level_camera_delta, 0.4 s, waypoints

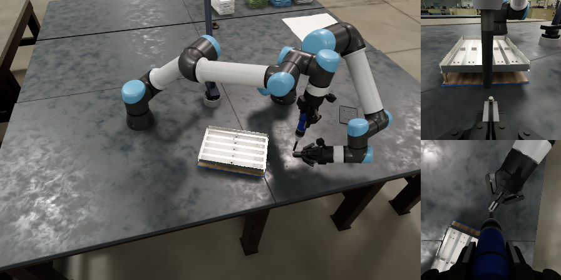R 384 792 823, -2 100 0, 25 1 -97, 38. L 407 1010 820, -91 31 26, 26 -2 96, 2. Camera 1076, 0 74 67, 100 0 0

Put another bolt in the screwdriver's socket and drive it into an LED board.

R500499500500500500463 L497501497498500502498
